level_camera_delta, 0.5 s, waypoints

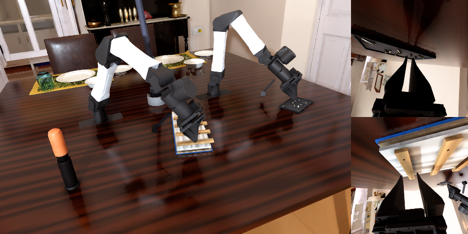R 31 496 787, 61 80 3, -5 0 100, 35. L 531 519 1120, 67 66 -34, 45 0 89, 12. Camera 542, -3 46 89, 100 7 0

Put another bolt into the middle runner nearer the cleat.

R499511501500500500501 L502507501503502500501
